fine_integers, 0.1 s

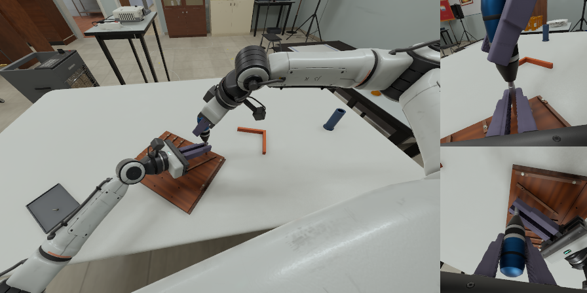R 505 -89 159, 42 36 -83, -65 76 0, 37. L 497 -99 65, 32 -88 -34, -94 -34 -1, 10. Base. Head -20 50. Camera 143 -26 495, 60 -22 -77, -34 -94 0
50461,-8938,15917,-8984,24175,2657,3740,49652,-9913,6480,17506,-12394,12396,1036,0,0,0,-3480,8742

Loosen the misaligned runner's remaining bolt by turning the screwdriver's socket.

50529,-9099,16021,-7070,24774,1986,2744,49660,-9907,6491,17523,-12401,12372,0,3,7,0,-3478,8744
